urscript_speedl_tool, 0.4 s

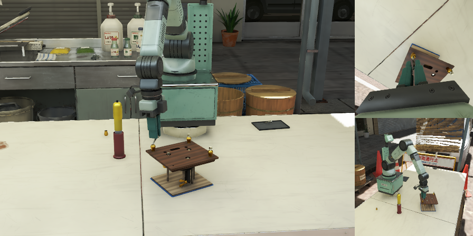R -72 538 1374, 7 100 -3, 41 0 91, 11. Camera 707, 0 33 94, 100 -1 0

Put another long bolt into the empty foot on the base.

speedl(in_tool([0.000, 0.000, 0.008, 0.00, 0.00, 0.00]), a=5)
rq_move(255)
